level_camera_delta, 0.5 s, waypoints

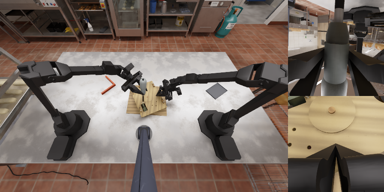R 99 603 354, -58 82 -2, -4 0 100, 0. L 1 454 294, 76 18 -63, 64 1 77, 29. Head 0 60. Camera 1412, 0 87 50, 100 0 0

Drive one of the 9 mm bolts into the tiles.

R500500500500499500500 L500499500500500500490
